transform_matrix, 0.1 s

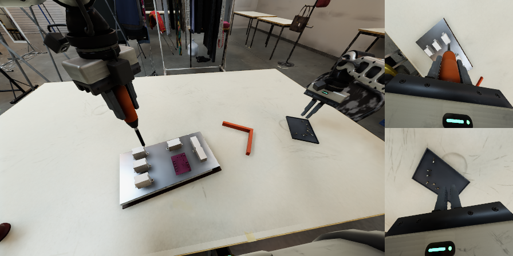R 468 -559 65, -4 13 -99, 92 40 2, 9. L 388 108 229, 1 0 -100, 82 -57 0, 34. Base. Head -8 46. Camera 120 -12 421, 69 -10 -72, -15 -99 0
right matrix: -0.400 0.916 -0.038 0.468 0.906 0.402 0.134 -0.559 0.138 0.019 -0.990 0.065; gripper: 0.009
left matrix: 0.568 0.823 0.005 0.388 0.823 -0.568 -0.001 0.108 0.002 0.005 -1.000 0.229; gripper: 0.034
base: 0.000 0.000 0.000
head: -0.146 0.804

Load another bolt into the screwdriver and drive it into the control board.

right matrix: -0.419 0.908 -0.003 0.483 0.908 0.419 0.023 -0.593 0.022 0.007 -1.000 0.053
left matrix: 0.568 0.823 0.005 0.388 0.823 -0.568 -0.001 0.108 0.002 0.005 -1.000 0.230; gripper: 0.000
